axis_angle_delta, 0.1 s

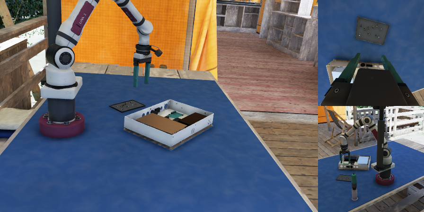R 301 239 135, -1 0 -100, 64 77 -1, 65. Camera 283 -1167 557, 7 93 -35, 100 -5 8

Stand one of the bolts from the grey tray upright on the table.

position: -4.3 2.6 1.0; rotation: -0.85 0.51 0.15 0.5; gripper: 6.2
